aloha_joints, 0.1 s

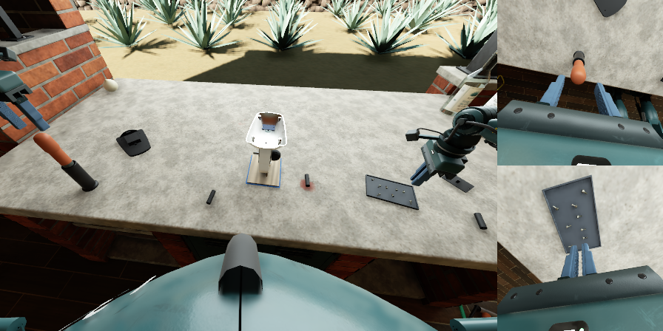R joints 83 73 -96 77 -89 77 -63, 450 -520 78, 0 0 -100, 92 -40 0, 8. L joints 95 58 -79 53 -97 104 -14, 518 527 252, 0 -1 -100, -15 -99 1, 56. Torso joints 354. Base. Camera 109 -2 522, 68 -2 -73, -3 -100 0
[1.662, 1.012, -1.377, 0.931, -1.692, 1.821, -0.238, 0.51, 1.452, 1.278, -1.684, 1.346, -1.553, 1.337, -1.098, 0.07, 0.354, 0.000, 0.000, 0.000]

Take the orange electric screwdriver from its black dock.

[1.660, 1.013, -1.377, 0.931, -1.691, 1.819, -0.238, 0.51, 1.453, 1.278, -1.684, 1.346, -1.553, 1.337, -1.098, 0.08, 0.354, 0.000, 0.000, 0.000]
